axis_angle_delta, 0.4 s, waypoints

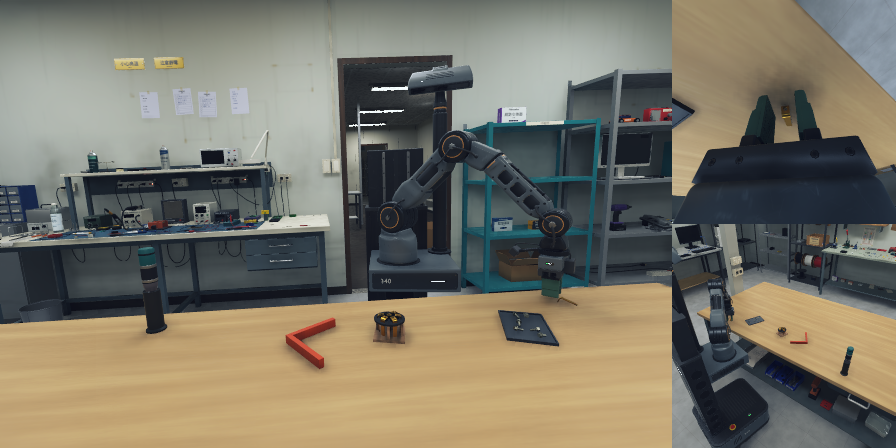R 325 399 29, -1 1 -100, -82 57 1, 28. Base. Camera 1251 -54 369, -98 -14 -15, -14 99 -4

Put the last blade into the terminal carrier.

position: 0.2 -0.1 -1.3; rotation: -0.27 -0.96 -0.04 0.3; gripper: 2.2
